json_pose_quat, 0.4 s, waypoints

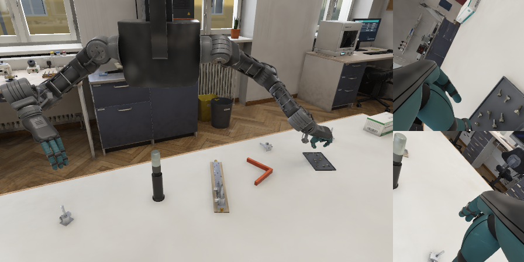R 440 -331 233, 0 0 -100, 70 72 0, 96, tips 15 -12 123, 21 106 124, 4 106 125, -13 107 122. L 196 720 92, -38 26 -89, -14 -97 -22, 17, tips 15 -24 124, 15 -69 125, 6 -44 74, -10 -41 66. Base. Camera 1151 65 685, -88 7 -46, 8 100 1
{"right": {"position": [0.440, -0.331, 0.233], "rotation": [0.000, 0.376, 0.927, 0.000], "gripper": 0.096, "thumb": [0.015, -0.012, 0.123], "index": [0.021, 0.106, 0.124], "middle": [0.004, 0.106, 0.125], "ring": [-0.013, 0.107, 0.122]}, "left": {"position": [0.196, 0.720, 0.092], "rotation": [0.123, -0.970, 0.045, 0.203], "gripper": 0.017, "thumb": [0.015, -0.024, 0.124], "index": [0.015, -0.069, 0.125], "middle": [0.006, -0.044, 0.074], "ring": [-0.010, -0.041, 0.066]}, "base": [0.000, 0.000, 0.000]}

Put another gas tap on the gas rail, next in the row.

{"right": {"position": [0.441, -0.331, 0.233]}, "left": {"position": [0.100, 0.835, 0.077], "rotation": [0.066, -0.938, 0.040, 0.337], "ring": [-0.010, -0.041, 0.065]}}
